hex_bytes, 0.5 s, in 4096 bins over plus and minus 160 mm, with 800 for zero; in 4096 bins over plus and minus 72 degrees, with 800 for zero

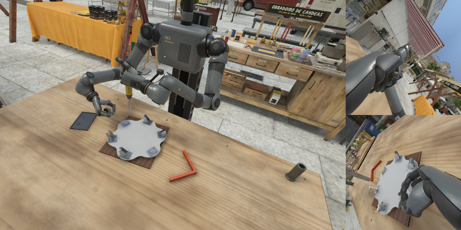R -254 598 727, 96 28 9, -3 42 -91, 0, tips 17 40 107, 24 53 108, 6 44 68, -13 41 60. L -180 330 732, -39 -13 91, 91 12 40, 0, tips 69 -94 79, 24 -36 68, 6 -35 67, -12 -32 63. Camera 690, 7 63 77, 99 -11 0

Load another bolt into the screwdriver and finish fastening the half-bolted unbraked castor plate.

9A17E9A83733AAB852FFD8008008008008008008008008008008008008498AE9AC78D8077FAFFF800800800800800800800800800800800800
